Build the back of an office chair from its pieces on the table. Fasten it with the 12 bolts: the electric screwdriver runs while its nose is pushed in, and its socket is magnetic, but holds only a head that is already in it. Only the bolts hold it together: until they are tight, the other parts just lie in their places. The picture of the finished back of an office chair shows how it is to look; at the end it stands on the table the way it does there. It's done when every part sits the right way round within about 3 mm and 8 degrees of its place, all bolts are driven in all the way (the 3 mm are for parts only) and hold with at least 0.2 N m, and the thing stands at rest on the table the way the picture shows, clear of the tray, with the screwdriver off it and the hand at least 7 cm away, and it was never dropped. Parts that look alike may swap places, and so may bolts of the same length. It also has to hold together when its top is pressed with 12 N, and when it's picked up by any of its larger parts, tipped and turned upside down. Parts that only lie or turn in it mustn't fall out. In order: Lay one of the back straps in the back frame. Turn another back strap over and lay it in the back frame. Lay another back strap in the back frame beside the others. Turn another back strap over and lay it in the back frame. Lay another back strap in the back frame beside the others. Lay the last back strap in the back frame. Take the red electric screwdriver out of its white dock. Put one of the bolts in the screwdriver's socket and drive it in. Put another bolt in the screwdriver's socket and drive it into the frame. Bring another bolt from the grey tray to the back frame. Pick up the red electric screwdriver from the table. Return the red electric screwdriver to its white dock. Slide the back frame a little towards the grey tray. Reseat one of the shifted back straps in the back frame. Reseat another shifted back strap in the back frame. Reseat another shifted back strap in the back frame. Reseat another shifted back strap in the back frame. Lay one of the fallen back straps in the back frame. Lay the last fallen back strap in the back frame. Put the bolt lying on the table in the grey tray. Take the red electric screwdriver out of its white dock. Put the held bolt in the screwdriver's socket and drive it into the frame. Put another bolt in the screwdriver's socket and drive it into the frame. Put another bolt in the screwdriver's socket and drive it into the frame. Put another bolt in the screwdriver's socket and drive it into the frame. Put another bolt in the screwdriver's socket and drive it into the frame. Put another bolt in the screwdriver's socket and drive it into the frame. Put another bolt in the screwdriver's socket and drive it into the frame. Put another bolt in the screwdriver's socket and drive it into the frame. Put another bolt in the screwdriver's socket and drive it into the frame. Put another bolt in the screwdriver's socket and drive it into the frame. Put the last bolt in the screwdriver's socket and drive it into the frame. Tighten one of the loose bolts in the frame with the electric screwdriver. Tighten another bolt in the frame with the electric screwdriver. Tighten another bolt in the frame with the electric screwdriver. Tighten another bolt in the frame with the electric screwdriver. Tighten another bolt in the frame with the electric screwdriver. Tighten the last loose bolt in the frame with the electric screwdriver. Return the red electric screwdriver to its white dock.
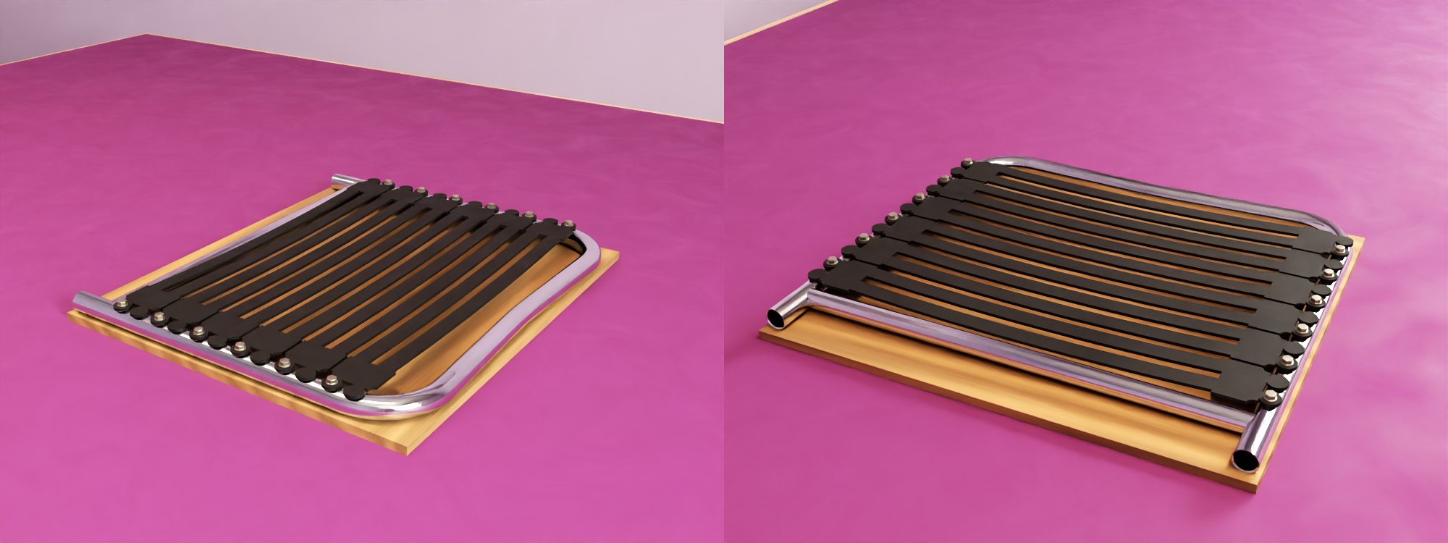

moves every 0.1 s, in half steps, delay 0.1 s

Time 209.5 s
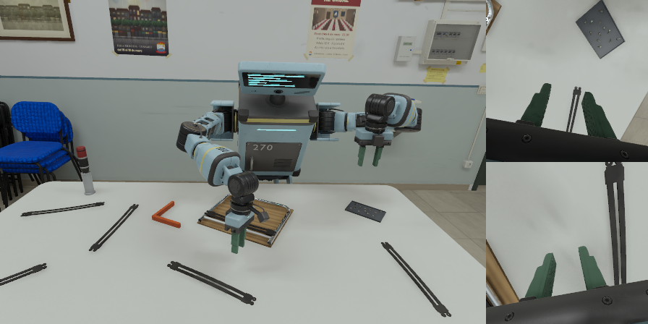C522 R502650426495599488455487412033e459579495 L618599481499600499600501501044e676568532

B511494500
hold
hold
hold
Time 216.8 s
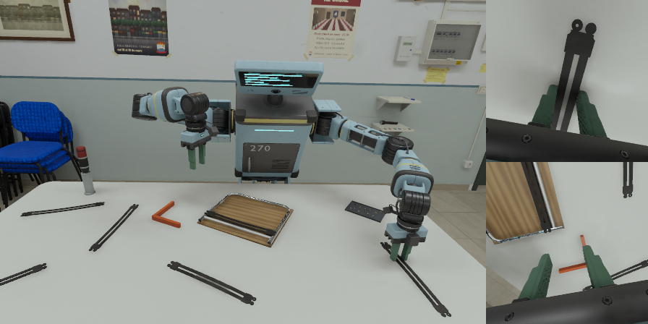C522 R466600476500600501455500411044e409560526 L638664436500600499600500509028e658594509

L500500500500500500496
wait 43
L500500500500500500490
R502502498500502496500 L500496500
R508504495501508492500 L498490500
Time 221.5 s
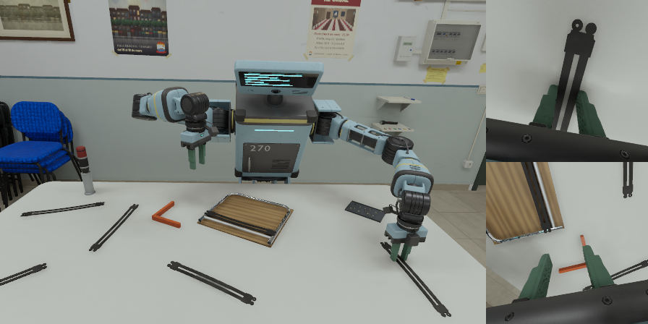C522 R467600476500600500455501411044e409560526 L638664436500600499600500509027e658594509

R517506489501516484500 L488482503500498506500
R528510480502524478500e500504500 L474472506501496512500
R540514473504530470500 L457464513501494518500
R550516468507536463500 L438458523500492526500e519488515
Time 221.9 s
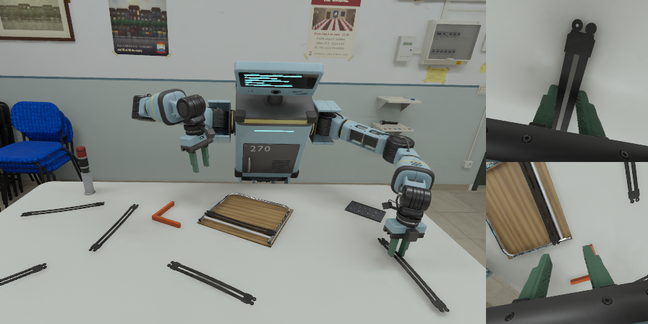C522 R471602473514599501443509418044e409561526 L634660437494600499599506511027e660593510

R553518466511540459500 L424452528501492534500
R555520465513540459500 L414448533503490540500
R556520467517540459500 L410446533505490542500
R556516467521538458500 L410446531505490542500
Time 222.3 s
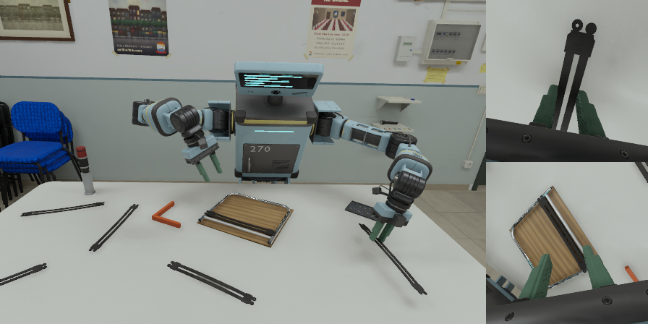C522 R483606465543590501428535440044e409566524 L617649443469595498593531519027e664591514

R555514465523536458500 L408446531505490542500
R553516466525534458500 L410448531505490542500e513504515
R551516466527532458500e507530483 L412448533507490542500
R548516468531530457500 L413448535507490542500
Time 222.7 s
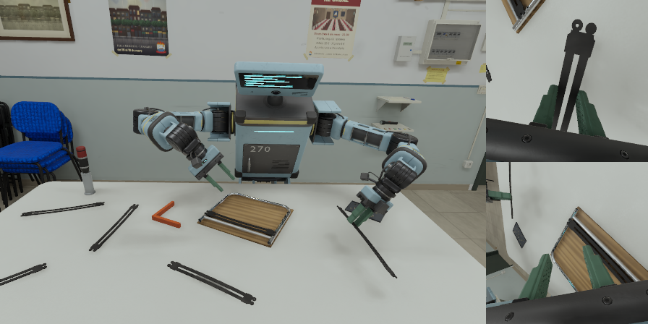C522 R495610458569572501432567470044e410572520 L597637450442581498578557527027e667592517

R550516468533526457500 L415446535507492544500
R553518466535524459500 L414448533509494543500
R551514466537522459500 L414444531509494541500
R547514466537518459500 L414442529509494541500
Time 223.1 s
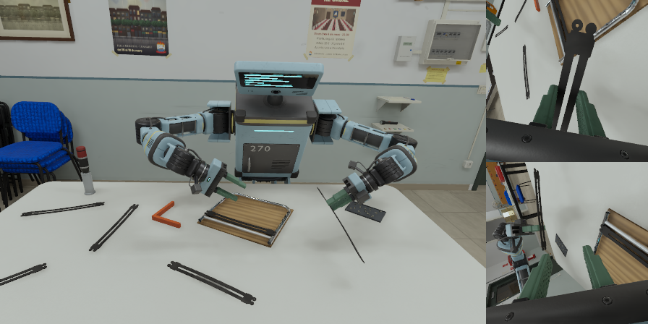C522 R506613451589547501453588502044e414581515 L578625457419559498555576535027e668595520

R546514468539514459500 L414440531509494541500
R546514468539512459500 L418442533511494541500e492524495
R546514470537510463500 L420444532511496541500
R548512474533506467500e542548473 L418444531511498541500
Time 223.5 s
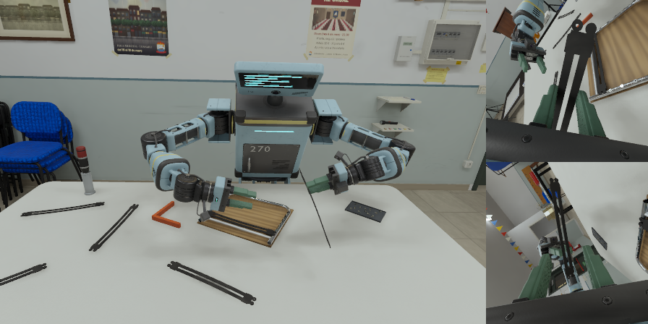C522 R516617444599517501484593534044e420594508 L560612464405532498528586543027e667600519

R548506478524504474500 L426446528509498537500
R549506486515502485500 L436454525509498531500
R546502492507500491500 L453466520506500526500
R540500497504500496500 L471478516503500518500
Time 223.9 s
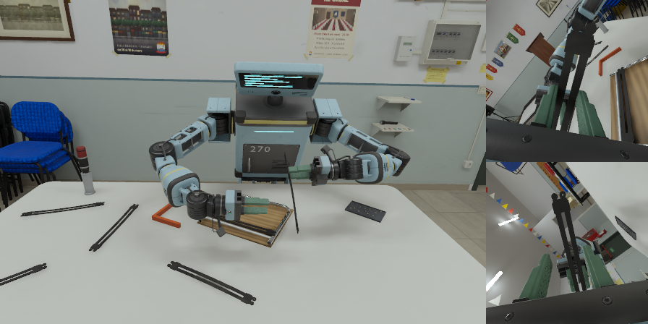C522 R527618440600501501499587549044e429602503 L544601470400506498505587549027e661608516

R530502500 L485488509503500510500
R520500500
R510498501
L500500500
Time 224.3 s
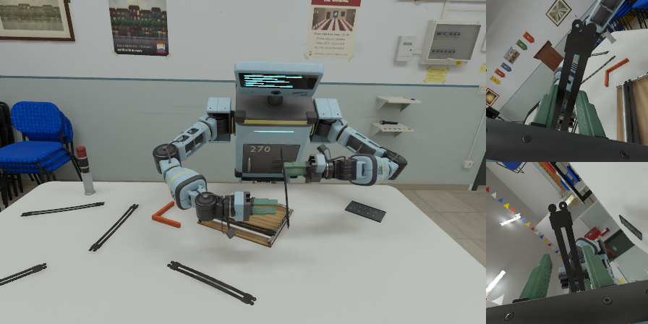C522 R533618440600499501500587550044e434604501 L541599471400500498499586551027e659612515

R500500500
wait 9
R502498502
R506498504
R511496507
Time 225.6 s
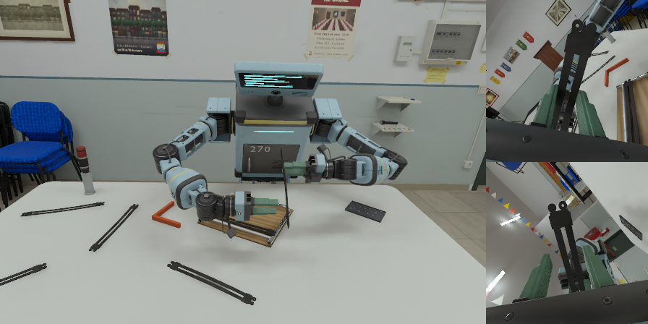C522 R533618440600499501500587550044e434604501 L541599471400500498499586551027e659612515

R517494513500502500500
R521492514
R523490516
R525490514500502502500
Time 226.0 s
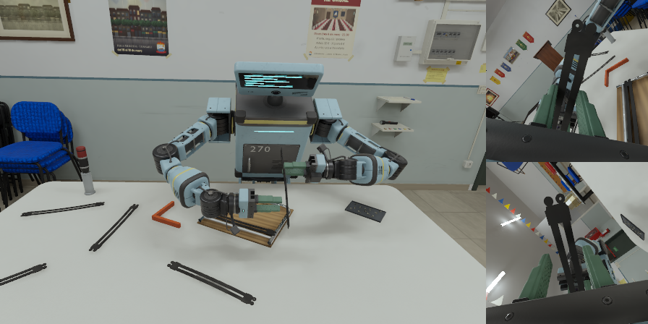C522 R537617442600500500501587550044e433604501 L541599471400500498499586551027e659612515

R521494510
R515498509502500500500
R508500505
R504500500500500500500
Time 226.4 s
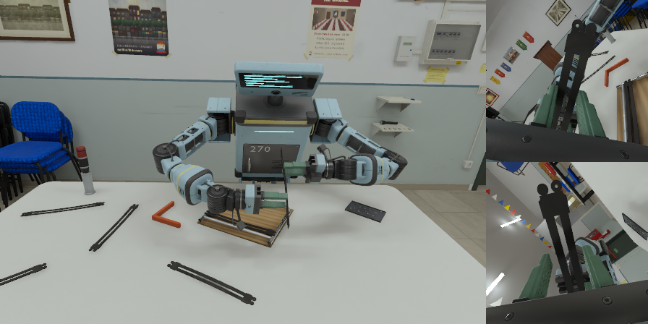C522 R541616445600500499500586551044e434603500 L541599471400500498499586551027e659612515

hold
hold
hold
hold
R500500500500500500496
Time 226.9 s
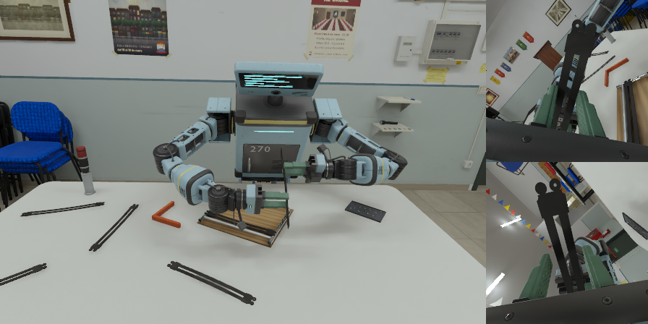C522 R542616445600500499500586551044e434603500 L541599471400500498499586551027e659612515

hold
R500500500500500500496
hold
R500500500500500500496
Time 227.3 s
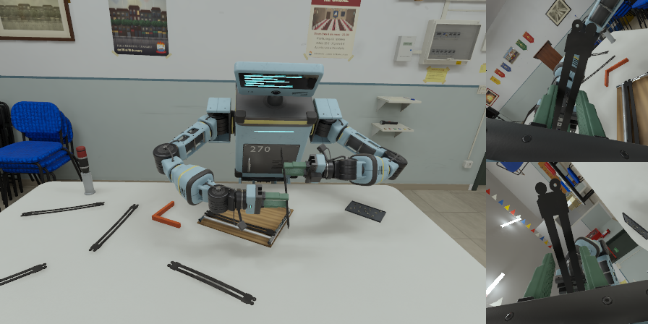C522 R542616445600500499500586551036e434603500 L541599471400500498499586551027e659612515

hold
R500500500500500500496
hold
R500502500500500500496
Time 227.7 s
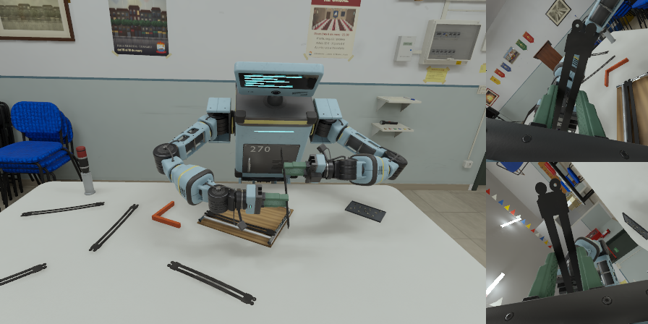C522 R542616445600500499500586551028e434603500 L541599471400500498499586551027e659612515

hold
hold
R500500500
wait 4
L500498500500500500517
hold
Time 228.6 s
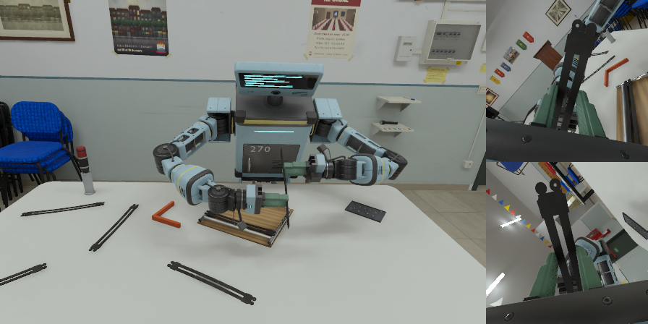C522 R542616445600500499500586551027e434603500 L541599471400500498499586551027e659612515

hold
hold
hold
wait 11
R500500500500500500490 L504502500500500498500
